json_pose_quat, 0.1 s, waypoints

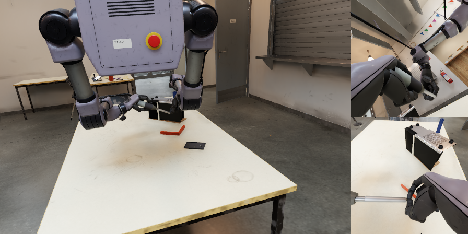R 533 -157 159, -31 49 -82, 92 -8 -39, 0, tips 16 40 108, 21 52 109, 5 44 65, -12 42 58, -28 39 53. L 504 -28 244, 32 -85 -43, -9 42 -90, 23, tips 15 -20 124, 22 -61 125, 5 -55 124, -12 -43 55, -28 -40 50. Base. Camera -757 -3 591, 94 -13 -33, -16 -98 -7
{"right": {"position": [0.533, -0.157, 0.159], "rotation": [0.300, -0.735, -0.606, -0.039], "gripper": 0.000, "thumb": [0.016, 0.040, 0.108], "index": [0.021, 0.052, 0.109], "middle": [0.005, 0.044, 0.065], "ring": [-0.012, 0.042, 0.058], "little": [-0.028, 0.039, 0.053]}, "left": {"position": [0.504, -0.028, 0.244], "rotation": [0.113, -0.122, 0.836, -0.523], "gripper": 0.023, "thumb": [0.015, -0.020, 0.124], "index": [0.022, -0.061, 0.125], "middle": [0.005, -0.055, 0.124], "ring": [-0.012, -0.043, 0.055], "little": [-0.028, -0.040, 0.050]}, "base": [0.000, 0.000, 0.000]}

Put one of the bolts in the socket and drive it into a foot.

{"right": {"position": [0.532, -0.158, 0.160], "rotation": [0.318, -0.721, -0.615, 0.012], "thumb": [0.017, 0.042, 0.107], "index": [0.021, 0.048, 0.106], "ring": [-0.012, 0.042, 0.059], "little": [-0.027, 0.039, 0.054]}, "left": {"position": [0.505, -0.028, 0.244], "gripper": 0.008, "thumb": [0.021, -0.059, 0.109], "index": [0.020, -0.033, 0.110], "middle": [0.005, -0.049, 0.121], "little": [-0.027, -0.039, 0.051]}, "base": [-0.001, 0.000, 0.000]}
